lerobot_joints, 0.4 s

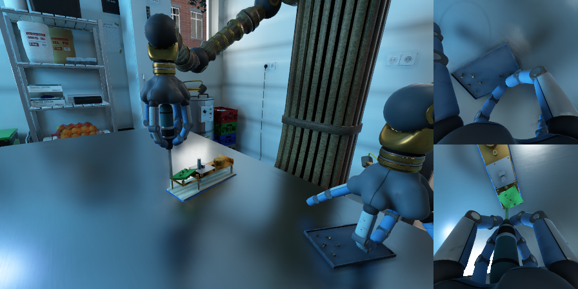R joints 19 52 -71 80 49 -97 16, 723 -13 171, 1 2 -100, 82 57 2, 26, tips 0 -21 175, 23 1 175, 1 24 176, -23 1 176. L joints 79 72 -128 104 59 -61 33, 485 449 19, 0 0 -100, -99 12 0, 7, tips 0 14 163, 146 0 157, 0 -13 163, -146 0 157. Torso joints 471. Base. Camera 945 519 345, -57 -76 -32, -80 60 1
{"right_j1.pos": 19.5, "right_j2.pos": 51.6, "right_j3.pos": -71.0, "right_j4.pos": 80.4, "right_j5.pos": 48.7, "right_j6.pos": -96.9, "right_j7.pos": 16.1, "right_grip.pos": 13, "right_thumb_x.pos": 0.0, "right_thumb_y.pos": -21.4, "right_thumb_z.pos": 175.3, "right_index_x.pos": 23.5, "right_index_y.pos": 1.1, "right_index_z.pos": 174.7, "right_middle_x.pos": 0.9, "right_middle_y.pos": 24.5, "right_middle_z.pos": 176.4, "right_ring_x.pos": -22.8, "right_ring_y.pos": 1.0, "right_ring_z.pos": 175.6, "left_j1.pos": 79.4, "left_j2.pos": 71.6, "left_j3.pos": -128.0, "left_j4.pos": 104.3, "left_j5.pos": 58.8, "left_j6.pos": -60.9, "left_j7.pos": 32.7, "left_grip.pos": 4, "left_thumb_x.pos": 0.0, "left_thumb_y.pos": 13.8, "left_thumb_z.pos": 163.1, "left_index_x.pos": 146.0, "left_index_y.pos": 0.1, "left_index_z.pos": 157.3, "left_middle_x.pos": -0.5, "left_middle_y.pos": -13.1, "left_middle_z.pos": 163.1, "left_ring_x.pos": -146.1, "left_ring_y.pos": -0.1, "left_ring_z.pos": 157.3, "t1.pos": 471.5, "forward.pos": 0.0, "left.pos": 0.0, "turn_left.pos": 0.0}

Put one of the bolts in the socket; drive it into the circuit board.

{"right_j1.pos": 16.9, "right_j2.pos": 48.3, "right_j3.pos": -65.0, "right_j4.pos": 79.3, "right_j5.pos": 43.4, "right_j6.pos": -100.6, "right_j7.pos": 13.2, "right_grip.pos": 6, "right_thumb_x.pos": 0.0, "right_thumb_y.pos": -1.4, "right_thumb_z.pos": 162.3, "right_index_x.pos": -7.6, "right_index_y.pos": 0.4, "right_index_z.pos": 153.7, "right_middle_x.pos": -1.0, "right_middle_y.pos": -12.3, "right_middle_z.pos": 150.4, "right_ring_x.pos": 11.1, "right_ring_y.pos": -0.5, "right_ring_z.pos": 151.7, "left_j1.pos": 79.3, "left_j2.pos": 71.5, "left_j3.pos": -128.0, "left_j4.pos": 104.3, "left_j5.pos": 58.7, "left_j6.pos": -60.9, "left_j7.pos": 32.7, "left_grip.pos": 4, "left_thumb_x.pos": 0.0, "left_thumb_y.pos": 14.2, "left_thumb_z.pos": 163.0, "left_index_x.pos": 145.8, "left_index_y.pos": 0.1, "left_index_z.pos": 156.7, "left_middle_x.pos": -0.5, "left_middle_y.pos": -13.3, "left_middle_z.pos": 163.3, "left_ring_x.pos": -146.0, "left_ring_y.pos": 0.0, "left_ring_z.pos": 157.4, "t1.pos": 472.4, "forward.pos": 0.0, "left.pos": 0.1, "turn_left.pos": 0.0}
